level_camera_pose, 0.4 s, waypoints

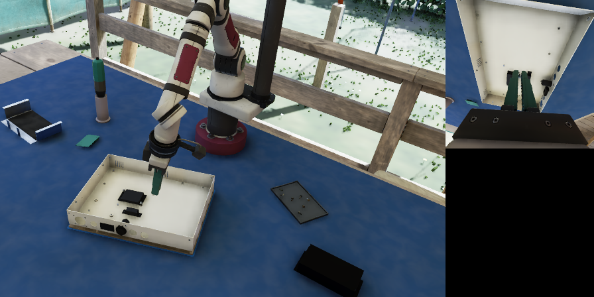R -100 673 747, -13 98 14, -15 12 -98, 6. Camera 768, 6 58 81, 100 -9 0
R475668437487598514485512402006

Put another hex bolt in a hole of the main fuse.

R462670432471596506480500402000
